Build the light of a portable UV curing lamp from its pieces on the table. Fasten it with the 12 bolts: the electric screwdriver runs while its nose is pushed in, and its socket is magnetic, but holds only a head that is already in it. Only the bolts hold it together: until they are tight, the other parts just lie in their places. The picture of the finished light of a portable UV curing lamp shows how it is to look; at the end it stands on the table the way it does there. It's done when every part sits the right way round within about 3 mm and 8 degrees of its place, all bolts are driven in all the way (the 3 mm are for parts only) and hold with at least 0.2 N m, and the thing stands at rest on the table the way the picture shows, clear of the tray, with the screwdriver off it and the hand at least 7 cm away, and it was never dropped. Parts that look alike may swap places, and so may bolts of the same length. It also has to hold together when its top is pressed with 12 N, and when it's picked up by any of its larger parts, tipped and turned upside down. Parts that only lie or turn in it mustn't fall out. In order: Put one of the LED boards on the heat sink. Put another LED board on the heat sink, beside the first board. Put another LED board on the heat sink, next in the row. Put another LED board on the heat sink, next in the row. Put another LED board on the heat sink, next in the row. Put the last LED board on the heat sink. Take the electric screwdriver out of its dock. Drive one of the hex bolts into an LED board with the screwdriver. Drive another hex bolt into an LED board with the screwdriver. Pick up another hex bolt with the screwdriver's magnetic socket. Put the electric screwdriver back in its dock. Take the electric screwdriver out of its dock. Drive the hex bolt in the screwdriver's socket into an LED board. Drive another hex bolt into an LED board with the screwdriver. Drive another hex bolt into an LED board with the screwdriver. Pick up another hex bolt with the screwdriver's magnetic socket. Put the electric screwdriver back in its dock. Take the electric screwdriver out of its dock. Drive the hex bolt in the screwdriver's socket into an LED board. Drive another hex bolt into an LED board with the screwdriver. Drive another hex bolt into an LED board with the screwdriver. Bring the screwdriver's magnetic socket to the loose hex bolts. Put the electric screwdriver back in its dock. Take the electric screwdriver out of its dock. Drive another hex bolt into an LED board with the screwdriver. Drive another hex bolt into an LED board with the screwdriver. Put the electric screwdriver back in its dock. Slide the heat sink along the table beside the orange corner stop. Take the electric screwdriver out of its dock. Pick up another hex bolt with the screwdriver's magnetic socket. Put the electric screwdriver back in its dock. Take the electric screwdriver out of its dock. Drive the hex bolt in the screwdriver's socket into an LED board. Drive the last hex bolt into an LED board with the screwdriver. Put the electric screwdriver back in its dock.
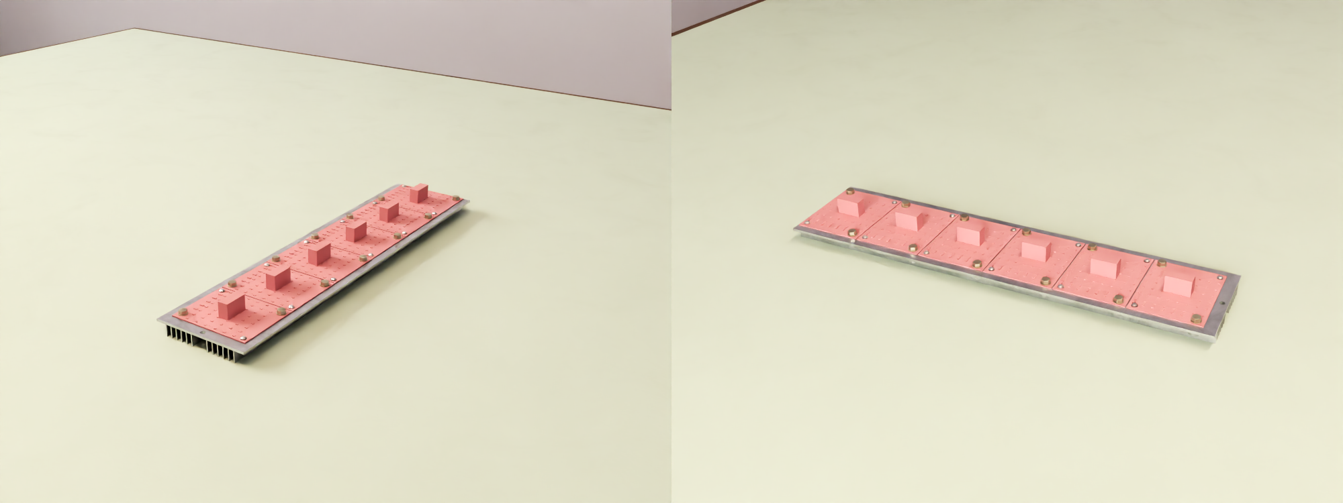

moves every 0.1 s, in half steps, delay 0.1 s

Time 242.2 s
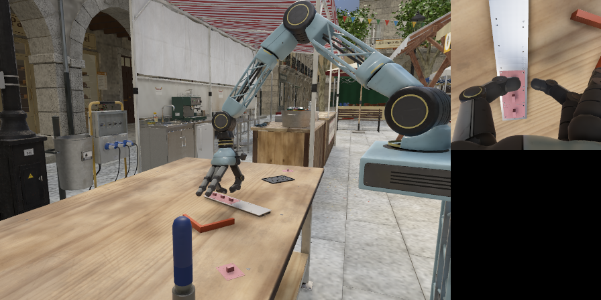C509 R503587533505598481424492435018t500478658i530625657m500520661r470622660e571430536

R467484404498516499500
R463488404500516500500
R465494400500516500500
R465498400500518500500
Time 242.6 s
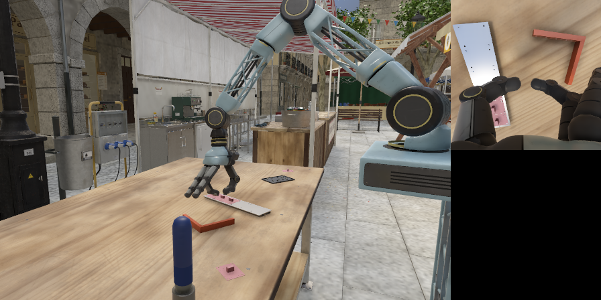C509 R495583513504598481418492444018t500478658i530625657m500520661r470622660e565425525

R466498403500518500500
R466496403497516501500
R464500402497516501500
R467502401500518500500
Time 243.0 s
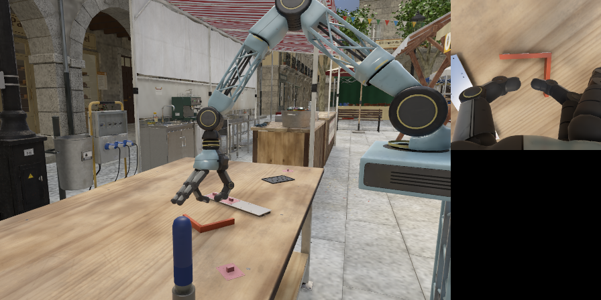C509 R488583491501598480411492455018t500478658i530625657m500520661r470622660e558423513

R465502400500518500500
R466498403499518502500
R466498403499516502500
R467498401500516500500
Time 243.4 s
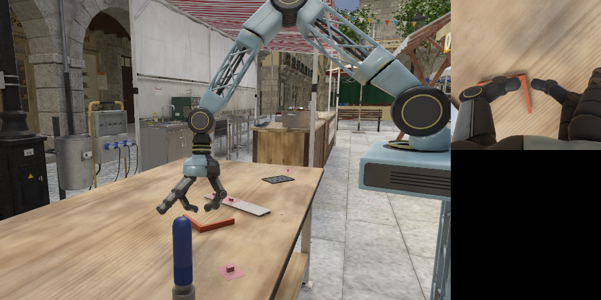C509 R480583470498598480406492468018t500478658i530625657m500520661r470622660e550423500

R465502400500518500500
R463502404499518502500
R463502404499516502500
R461500403500516500500
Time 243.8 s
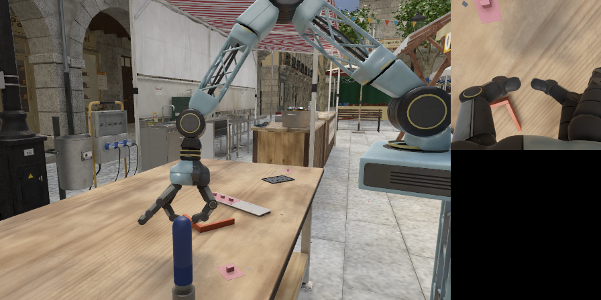C509 R472584449496598480402492481018t500478658i530625657m500520661r470622660e544425485

R462500398502518501500
R460500397501518503500
R463498397499516502500
R463498399500516500500
